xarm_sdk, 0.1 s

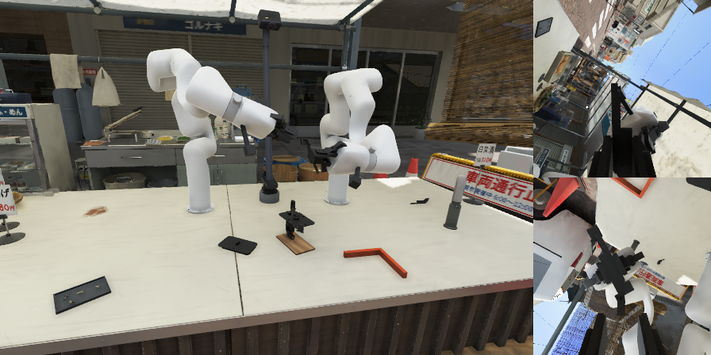R 480 -54 393, 0 91 -42, -86 -22 -46, 28. L 506 37 332, 16 -98 13, 52 20 83, 16. Camera 1206 -245 491, -94 18 -29, 18 98 2
right.set_servo_cartesian([480.5, -54.1, 393.3, -132.5, 51.0, -35.4])
right.set_gripper_position(265)
left.set_servo_cartesian([506.1, 37.3, 332.1, 81.0, 33.1, 4.6])
left.set_gripper_position(150)

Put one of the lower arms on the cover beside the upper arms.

right.set_servo_cartesian([480.8, -53.6, 392.8, -132.5, 51.0, -35.4])
right.set_gripper_position(264)
left.set_servo_cartesian([506.1, 37.1, 331.9, 81.1, 33.0, 4.6])
left.set_gripper_position(4)
